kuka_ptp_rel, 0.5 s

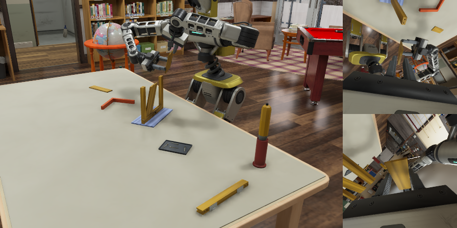R joints 82 61 -109 121 1 42 94, 297 -37 212, -23 97 -6, -84 -17 52, 47. L joints 101 44 -82 108 -44 78 -94, 336 49 308, -34 -56 -76, 42 -81 41, 18. Torso joints 364. Base. Camera 1366 1156 613, -63 -68 -39, -73 68 0

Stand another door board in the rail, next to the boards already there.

R: GRIP(37.5)
L: PTP_REL {A1 -2.25, A2 -1.35, A3 -1.08, A4 2.19, A5 -2.34, A6 -3.89, A7 1.06}
